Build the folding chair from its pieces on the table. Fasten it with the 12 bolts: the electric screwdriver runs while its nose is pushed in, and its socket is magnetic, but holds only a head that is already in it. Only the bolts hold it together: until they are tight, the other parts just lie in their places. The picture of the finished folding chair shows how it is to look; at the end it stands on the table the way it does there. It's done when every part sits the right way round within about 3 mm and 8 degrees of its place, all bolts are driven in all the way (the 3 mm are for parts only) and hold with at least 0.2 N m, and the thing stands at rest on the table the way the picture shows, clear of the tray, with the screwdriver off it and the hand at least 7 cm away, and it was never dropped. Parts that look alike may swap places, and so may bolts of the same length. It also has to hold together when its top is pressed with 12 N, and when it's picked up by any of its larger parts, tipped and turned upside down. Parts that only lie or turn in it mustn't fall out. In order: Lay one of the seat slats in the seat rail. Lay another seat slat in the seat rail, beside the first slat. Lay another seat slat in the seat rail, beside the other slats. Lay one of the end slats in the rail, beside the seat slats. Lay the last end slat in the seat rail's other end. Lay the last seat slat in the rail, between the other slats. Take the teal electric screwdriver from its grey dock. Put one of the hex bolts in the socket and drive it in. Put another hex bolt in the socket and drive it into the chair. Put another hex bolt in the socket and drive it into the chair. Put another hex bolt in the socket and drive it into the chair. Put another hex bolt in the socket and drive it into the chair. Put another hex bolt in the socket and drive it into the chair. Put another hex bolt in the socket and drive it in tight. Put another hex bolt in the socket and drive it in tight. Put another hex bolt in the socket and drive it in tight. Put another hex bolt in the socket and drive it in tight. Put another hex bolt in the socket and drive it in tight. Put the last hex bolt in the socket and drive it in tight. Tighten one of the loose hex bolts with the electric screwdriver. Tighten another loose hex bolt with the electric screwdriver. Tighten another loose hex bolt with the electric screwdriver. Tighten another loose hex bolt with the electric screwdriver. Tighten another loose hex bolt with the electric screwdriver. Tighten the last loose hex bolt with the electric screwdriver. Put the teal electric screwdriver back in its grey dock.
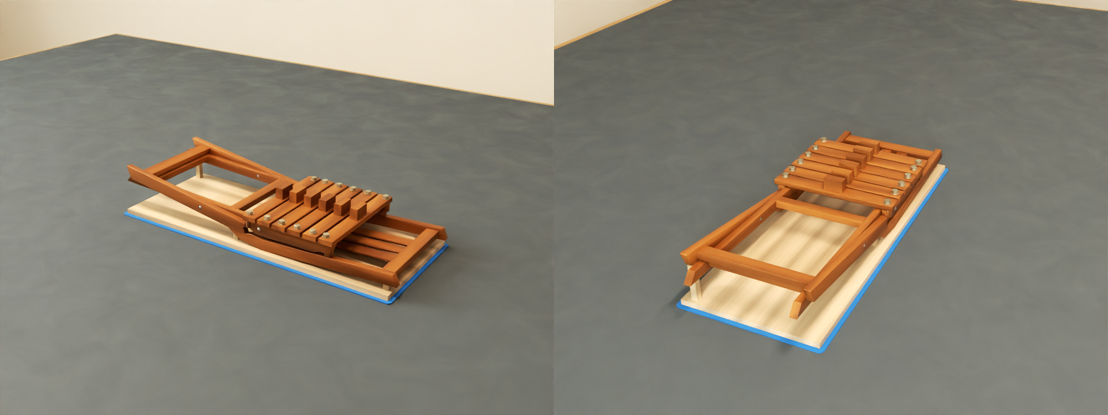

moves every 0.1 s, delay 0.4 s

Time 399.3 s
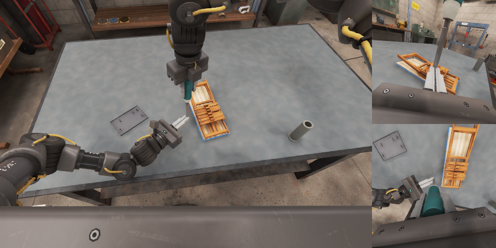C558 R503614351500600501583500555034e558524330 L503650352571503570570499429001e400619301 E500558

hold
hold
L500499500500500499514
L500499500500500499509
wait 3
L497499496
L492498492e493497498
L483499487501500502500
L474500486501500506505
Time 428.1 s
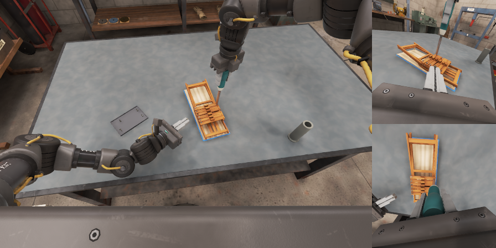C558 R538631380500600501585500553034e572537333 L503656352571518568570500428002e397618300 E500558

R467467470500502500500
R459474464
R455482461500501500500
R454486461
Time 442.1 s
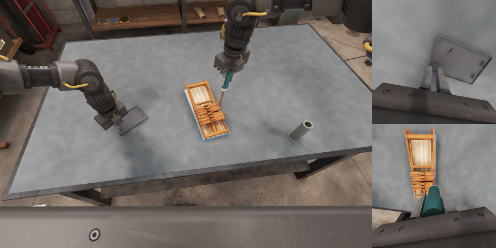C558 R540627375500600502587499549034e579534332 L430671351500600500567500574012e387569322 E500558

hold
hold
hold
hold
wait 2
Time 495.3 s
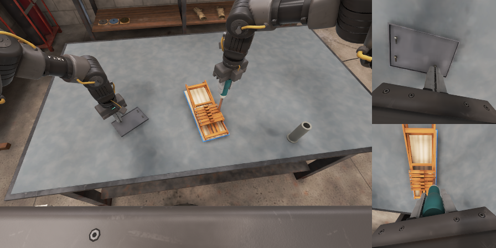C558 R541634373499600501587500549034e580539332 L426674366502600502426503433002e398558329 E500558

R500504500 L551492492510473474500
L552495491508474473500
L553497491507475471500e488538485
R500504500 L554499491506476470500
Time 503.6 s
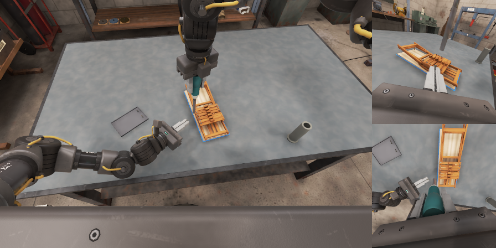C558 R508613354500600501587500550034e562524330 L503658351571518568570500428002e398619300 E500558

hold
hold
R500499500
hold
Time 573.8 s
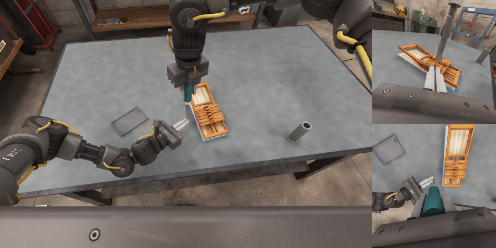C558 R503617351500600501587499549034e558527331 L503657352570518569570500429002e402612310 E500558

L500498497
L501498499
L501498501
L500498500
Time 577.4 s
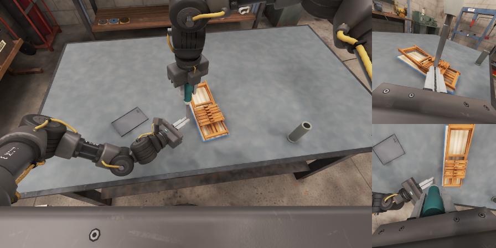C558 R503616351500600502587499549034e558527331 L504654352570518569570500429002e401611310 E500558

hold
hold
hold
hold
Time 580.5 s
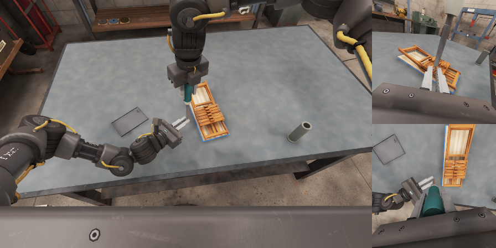C558 R503617351500600502587499549034e558527331 L503654351570518569570500429010e401611310 E500558

L469498491500502512506e465484491
L464501501500505522500
L462503513500508531500e464450510
R501499500 L462507519499511535500
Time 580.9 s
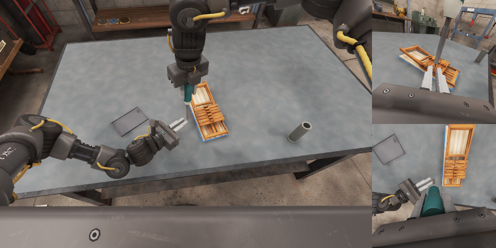C558 R503617351500600501587500549034e558527331 L499654349571519568570501428010e399610310 E500558

R503498501 L462508522498512535497e480440517
R508496502 L462508523497514535500e489442518
R516497504 L463508523496516534500
R527499509 L464508525495518533500
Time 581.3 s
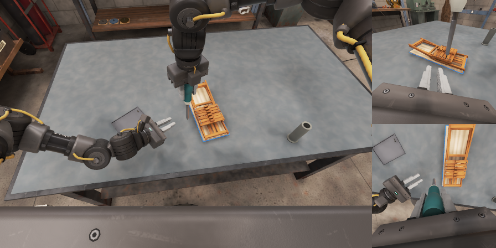C558 R503617351500600501587499549034e558527331 L485655351565543562558525422016e383593311 E500558

R538502514 L465508525494520532500e518455523
R548504519 L465508525492521531500
R553506519 L465508525491522530500
R554508518 L464508526490523528500e535477522
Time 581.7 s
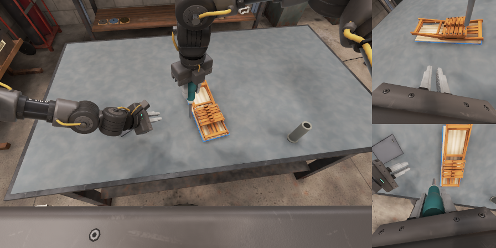C558 R509616353500600502587499549034e564526331 L471658360551571549525542413013e382572318 E500558

R552511515 L464511525488525527500
R544514513 L464515524487525525500
R533515510 L468517523486524522500
R521516507e512508499 L474519518486522519500
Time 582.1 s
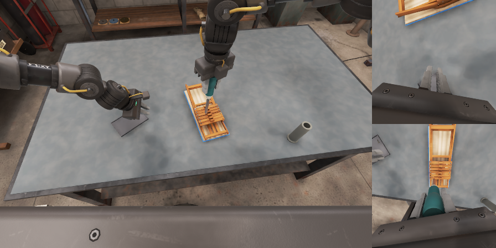C558 R528618360500600501587500549034e579528330 L457661370530591529482535408013e392560326 E500558

R511514504 L483517512489517513500
R504511501 L491515505494510508500
R499506500 L497510502
R498503499 L500507500500501501500
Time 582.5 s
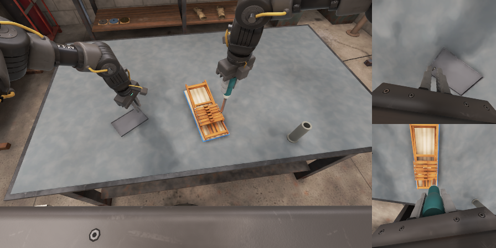C558 R542624363500600501587500549034e587531329 L445667378509599508450512414013e406558332 E500558

L500504500
hold
hold
hold
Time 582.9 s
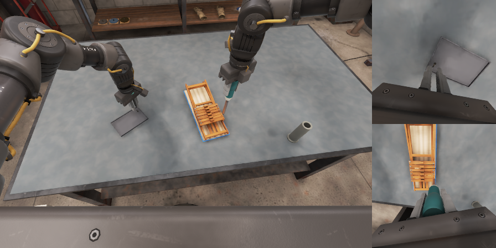C558 R543628364500600501587499549034e588533330 L442672380500600500439500421013e421563335 E500558

hold
hold
hold
hold
hold
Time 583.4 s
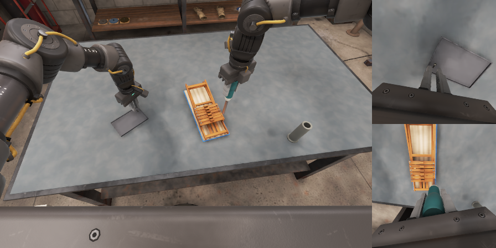C558 R543628364500600501587499549034e588533330 L442673380500600500439500421013e421564335 E500558

hold
hold
hold
hold
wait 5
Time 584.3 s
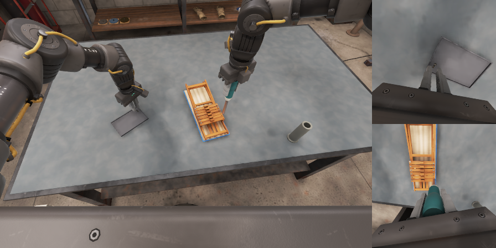C558 R543628364500600501587499549034e588533330 L442673380500600500439500421013e421564335 E500558

hold
hold
hold
hold
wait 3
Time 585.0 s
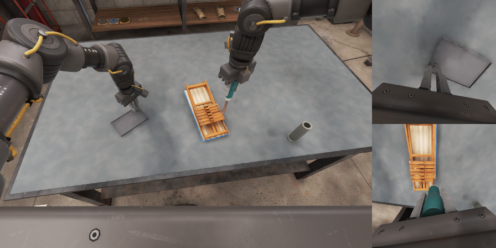C558 R543628364500600501587499549034e588533330 L442673380500600500439500421013e421564335 E500558

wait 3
R499500500 L501500499500500500488
R498502502 L504502499
R496504503 L507504499
R498504503 L508505499
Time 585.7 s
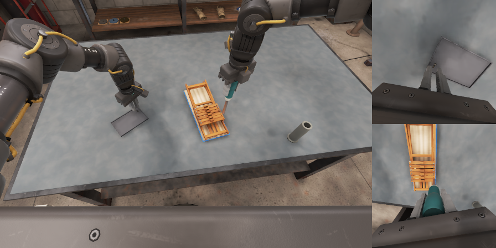C558 R543628364500600501587499549034e588533330 L442673380500600500439500421013e421564335 E500558

R499503501 L506504499
L503503499
R500501499 L501503500
R500501499 L500503500
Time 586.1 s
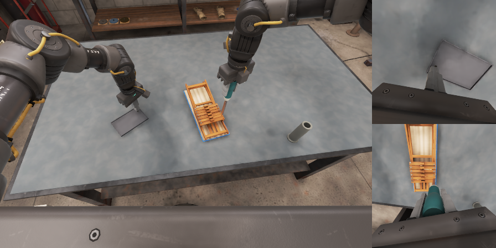C558 R542629365500600501587499549034e587534330 L444674380500600500439500421000e423565335 E500558

L500502499
R500501500 L499501498
L498500496
R500501500 L497500494
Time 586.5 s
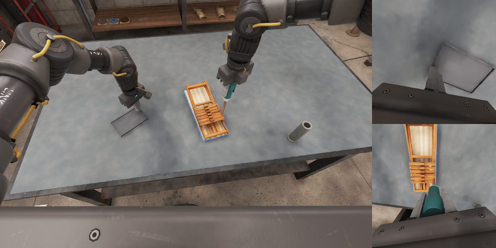C558 R542630365500600502587499549034e587535330 L445675380500600500439500421000e424566335 E500558

L496500492
R500500500 L495501491
L495501491
R500500499 L497501492
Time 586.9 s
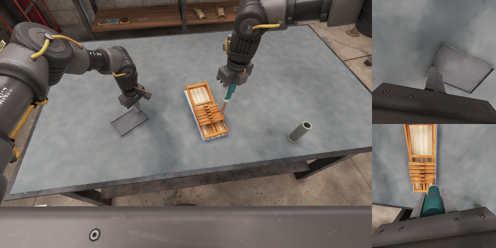C558 R542631365500600501587499549034e587536330 L444675379500600500439500421000e422565335 E500558

L497501494
L498501496
L498501497
L499500498
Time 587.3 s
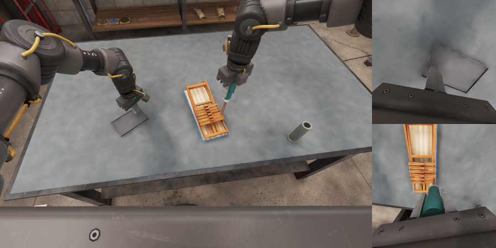C558 R543631365500600502587499549034e587536331 L443675376500600500439500421000e418564335 E500558

L499498500500500500514
L498496503500500500512
L497493506
L496493508
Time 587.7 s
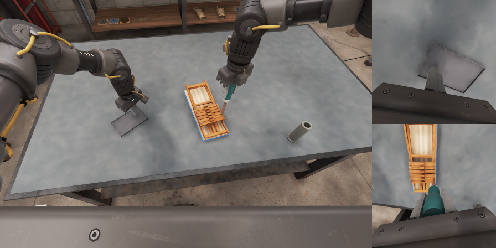C558 R543631365500600502587499549034e587536331 L442675374500600500439500421000e417564335 E500558

R500499499 L496495508
L497497506
L499499502
hold
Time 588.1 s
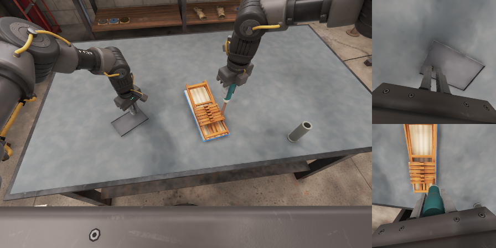C558 R543631365500600501587499549034e587536330 L441673376500600500439500421012e417562335 E500558

hold
hold
hold
hold
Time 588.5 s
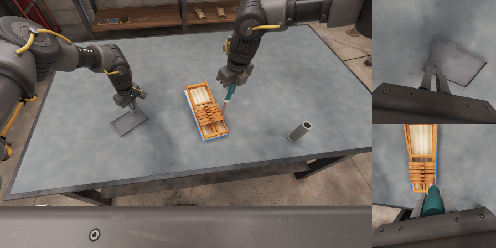C558 R543631365500600502587499549034e587536330 L440672378500600500439500421012e418562335 E500558

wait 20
L500501499500497500500
R499500500 L499503499500491500500
R499501501 L499504498500486500500
R499501501 L499503498500483500500
R499500500 L499504498500485500500
R499500498 L499505498500488500500
R500500498500500501500 L499506498500493500500
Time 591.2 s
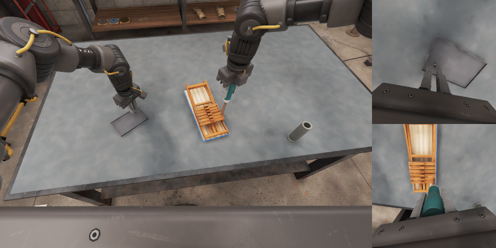C558 R542632365500600502587499549034e587536331 L440673378500600500445500416012e417564334 E500558

R501499499 L500505500500496500500
L500504500
R499499500 L501503500
L500502500
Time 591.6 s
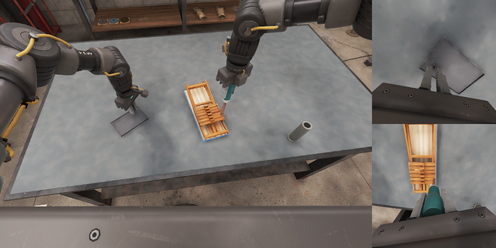C558 R542632365500600502587499549034e586536331 L440675377500600500460500408012e417566334 E500558

R499499499
R500499499
R501499500
hold
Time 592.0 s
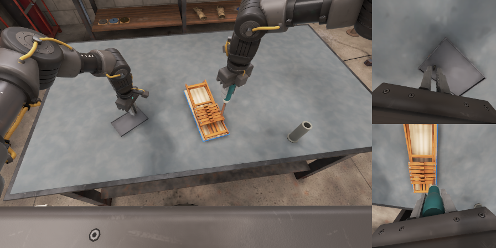C558 R542632365499600501587500549034e587536331 L440677377500600500464500407012e417567334 E500558

R499499500
hold
R499500500
R500500500
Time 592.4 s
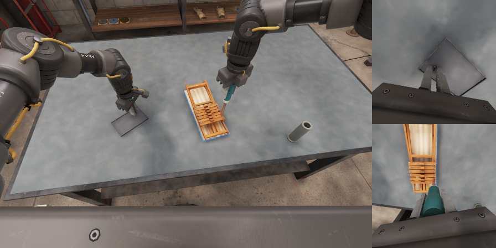C558 R542632365499600501587500549034e587537331 L440677377500600500464500407012e417568334 E500558

hold
hold
hold
hold
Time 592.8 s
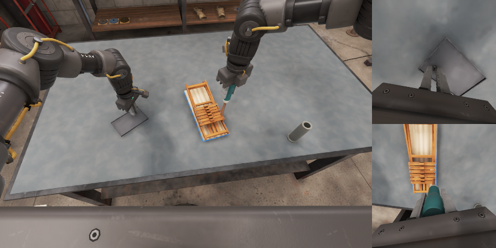C558 R542632365500600501587500549034e587537331 L440677377500600500464500407012e417568334 E500558

hold
hold
hold
hold
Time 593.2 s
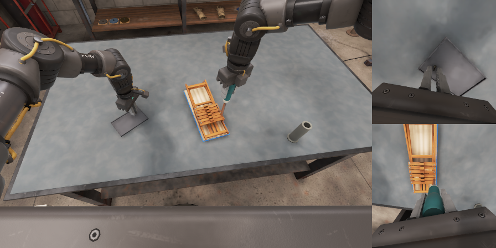C558 R542632365499600502587500549034e587537331 L440677377500600500464500407012e417568334 E500558

hold
hold
hold
hold
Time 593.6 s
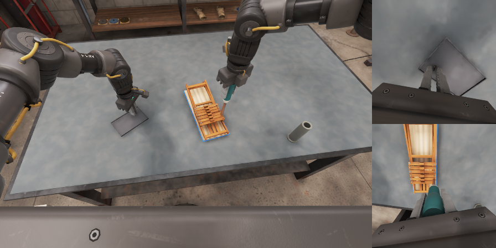C558 R542632365499600502587500549034e587537331 L440677377500600500464500407012e417568334 E500558

hold
hold
hold
hold
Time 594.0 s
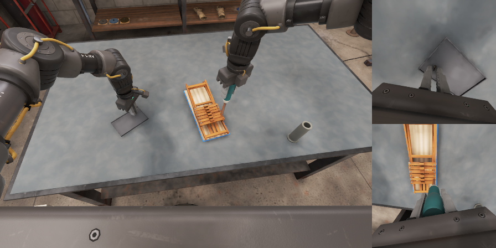C558 R542632365499600502587500549034e587537331 L440677377500600500464500407012e417568334 E500558

hold
hold
hold
hold
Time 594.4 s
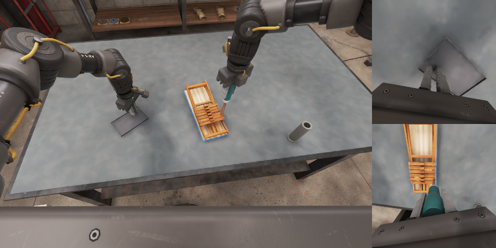C558 R542632365499600502587500549034e587537331 L440677377500600500464500407012e417568334 E500558

hold
R500498500
hold
R499498501
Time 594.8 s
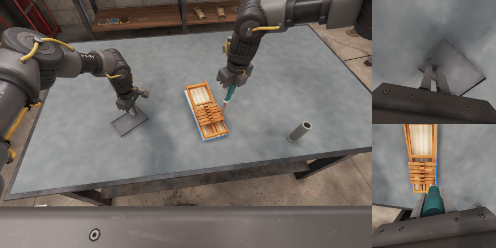C558 R542632365499600502587500549034e587537331 L440677377500600500464500407012e417568334 E500558

hold
R499499499
R500500497
R501500498
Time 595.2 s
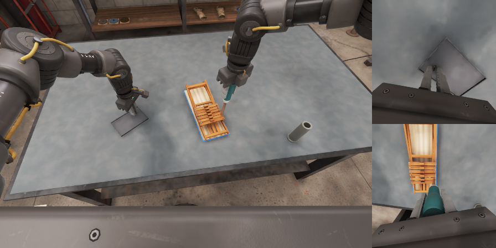C558 R543632365499600501587500549034e587536331 L440677377500600500464500407012e417567334 E500558

R501499501
R499499502
R498500501
R498500499
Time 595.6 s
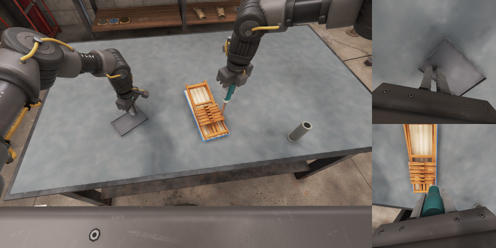C558 R542632365500600502587500549034e587536331 L440677377500600500464500407012e417567334 E500558

R500500498
R502500499
R502500501
R500500501
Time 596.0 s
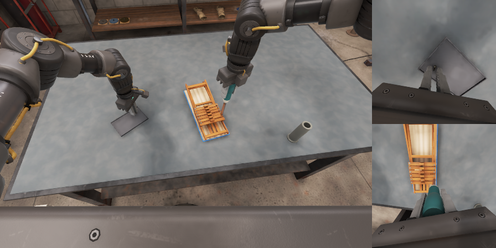C558 R542632365500600501587500549034e587537331 L440677377500600500464500407012e417567334 E500558

R498500499
R499500498
R501500498
R501499500
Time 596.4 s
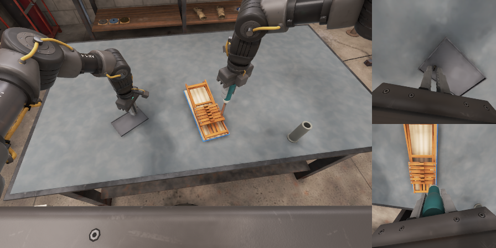C558 R543632365499600501587500549034e587537331 L440677377500600500464500407012e417567334 E500558

R500499502
R498499501
R498499499
R499500499
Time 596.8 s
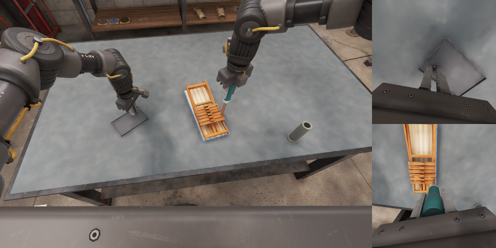C558 R543632365500600502587499549034e588537331 L440677377500600500464500407012e417568334 E500558

R501500500
hold
hold
hold
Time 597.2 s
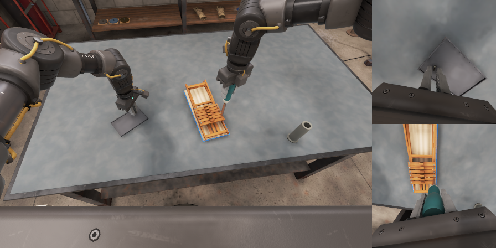C558 R542632365500600501587500549034e587537331 L440677377500600500464500407012e417567334 E500558

hold
hold
hold
hold
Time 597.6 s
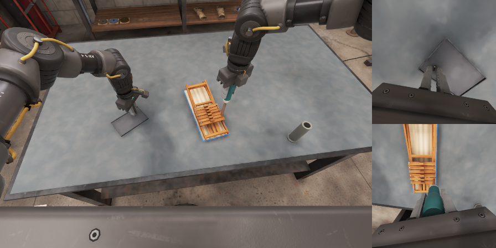C558 R543632365499600501587500549034e587537331 L440677377500600500464500407012e417568334 E500558

hold
hold
hold
hold
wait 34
